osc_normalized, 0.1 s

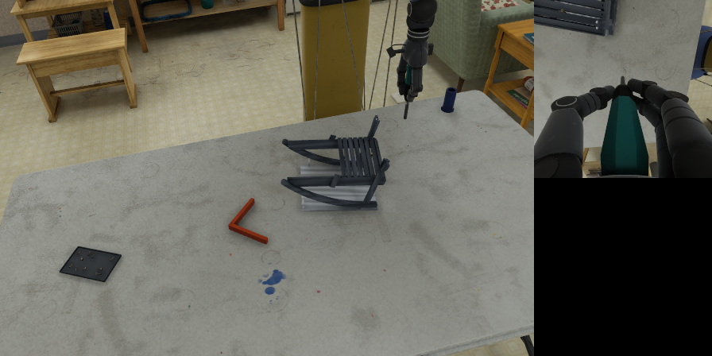R 730 -65 254, 0 0 -100, -98 17 0, 18, tips 0 -24 176, 15 16 177, -15 18 178. Base. Camera 1867 -725 1038, -74 12 -66, 22 97 -7

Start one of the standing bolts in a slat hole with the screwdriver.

[0.086, -0.119, 0.006, -0.003, 0.001, -0.018, 0.95, 0.000, 0.000, 0.000, 0.000, 0.000, 0.000, 0.000, 0.000, 0.000, 0.000, 0.000, 0.000]
